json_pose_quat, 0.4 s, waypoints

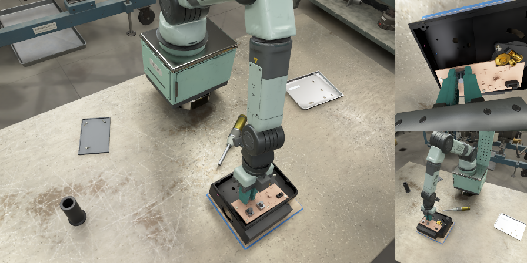R 490 -133 88, 17 -8 -98, 4 100 -8, 15. Camera 662 -489 829, -46 40 -80, 57 82 8
{"arm": {"position": [0.490, -0.133, 0.088], "rotation": [0.088, 0.016, 0.995, -0.040], "gripper": 0.015}}

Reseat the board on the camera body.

{"arm": {"position": [0.490, -0.132, 0.088], "rotation": [0.088, 0.012, 0.995, -0.040], "gripper": 0.000}}
